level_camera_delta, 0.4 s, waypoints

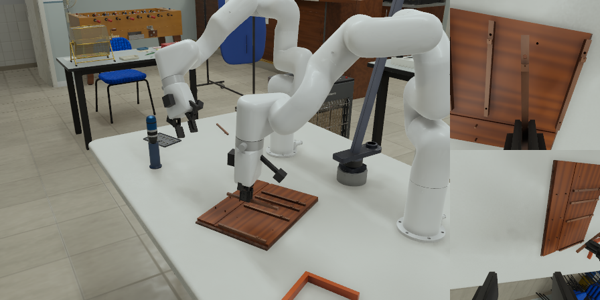R -142 488 1357, 25 85 -46, 73 -48 -48, 56. L 44 579 1073, -6 99 9, -44 6 -90, 6. Camera 688, -1 39 92, 100 3 0

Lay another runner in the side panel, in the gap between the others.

R493509587505482513500 L509544498487519494494
